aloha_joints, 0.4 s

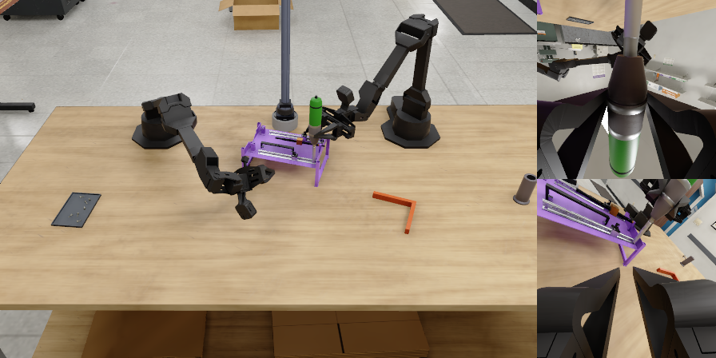R joints 27 60 38 68 100 39, 456 -53 118, -61 72 -34, 45 66 60, 15. L joints 53 6 133 -1 -51 0, 354 75 198, 59 -81 3, 81 59 1, 36. Camera 1519 -42 956, -78 -1 -63, -1 100 -1
[0.925, 0.113, 2.320, -0.019, -0.892, -0.003, 0.55, 0.480, 1.047, 0.657, 1.194, 1.737, 0.674, 0.22]

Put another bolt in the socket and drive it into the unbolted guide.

[0.926, 0.116, 2.322, -0.018, -0.897, -0.008, 0.40, 0.352, 0.982, 0.734, 1.030, 1.678, 0.634, 0.17]
